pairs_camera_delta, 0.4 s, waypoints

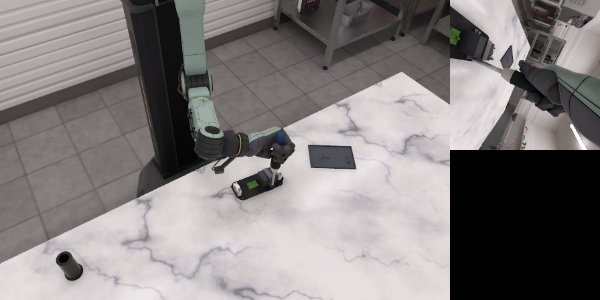R 202 40 1064, 83 56 -4, 46 -65 60, 0, tips 79 114 95, 28 38 84, 6 37 70, -16 38 60. Camera 996, 0 -65 -76

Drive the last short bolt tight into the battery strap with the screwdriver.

position x=-1 y=+2 z=+2 rotation rx=+0.4 ry=+0.2 rz=+0.5 thumb thumb_x=-1 thumb_y=+1 thumb_z=+0 index index_x=+0 index_y=+0 index_z=-4 middle middle_x=+1 middle_y=+3 middle_z=+0 ring ring_x=+0 ring_y=+3 ring_z=-1
